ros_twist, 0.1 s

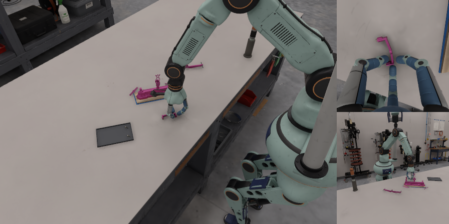R 432 155 15, 0 0 -100, 12 -99 0, 19, tips 0 -19 145, 15 8 145, -15 8 145. Base. Camera -13 787 836, 42 -55 -73, -80 -60 -1

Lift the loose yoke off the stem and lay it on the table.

twist: {linear: {x: 0.000, y: 0.000, z: 0.000}, angular: {x: 0.00, y: 0.00, z: 0.00}}
gripper: {position: 0.026}
thumb: {thumb_x: 0.000, thumb_y: 0.000, thumb_z: 0.000}
index: {index_x: 0.012, index_y: 0.003, index_z: 0.007}
middle: {middle_x: 0.000, middle_y: 0.000, middle_z: 0.000}
cmd_vel: {linear: {x: 0.000, y: 0.000}, angular: {z: 0.00}}
